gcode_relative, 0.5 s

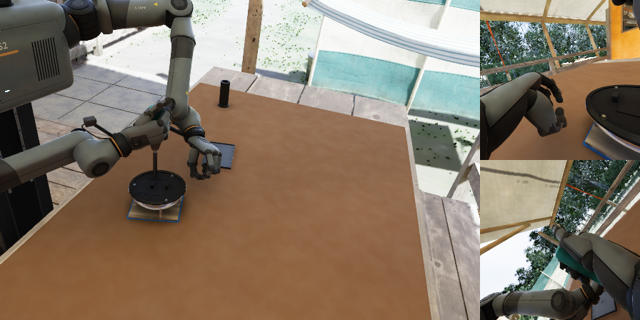R 465 122 1018, -24 93 29, 97 21 15, 0, tips 72 93 78, 24 39 91, 6 28 77, -12 27 72. L 583 145 816, 32 -56 -76, -89 8 -44, 1, tips 17 -34 107, 25 -59 109, 6 -44 75, -13 -40 67. Base. Camera 1049 -610 1478, -36 76 -55, 87 48 10

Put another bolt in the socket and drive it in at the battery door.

T1 G91 G1 X1.4 Y-1.5 Z0.2
T2 G91 G1 X0.0 Y0.0 Z0.0 A0.0 B0.0 C0.0 S1.2
